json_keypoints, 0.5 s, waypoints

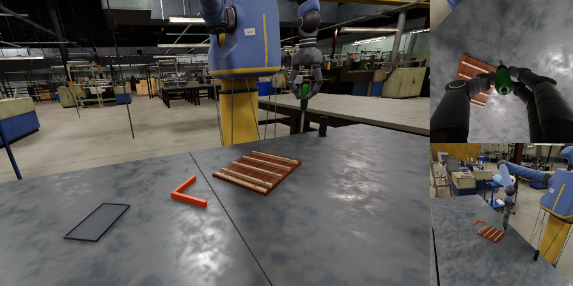R 698 -81 280, 0 2 -100, 63 78 2, 16, tips 0 -20 176, 15 21 178, -15 16 177. Base. Camera 1408 -691 374, -91 27 -31, 30 95 -6
{"arm": {"points": [698.4, -83.9, 399.5, 686.6, -95.3, 279.2, 709.6, -67.1, 279.8], "thumb": [0.0, -20.3, 176.0], "index": [15.2, 21.0, 178.3], "middle": [-15.2, 16.2, 177.4]}, "base": [0.0, 0.0, 0.000]}

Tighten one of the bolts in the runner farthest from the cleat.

{"arm": {"points": [747.9, -165.5, 352.5, 741.4, -171.0, 232.3, 755.2, -154.0, 232.8], "thumb": [0.0, 2.7, 165.9], "index": [15.2, -1.7, 169.3], "middle": [-15.2, -1.8, 170.0]}, "base": [0.0, 0.2, 0.000]}
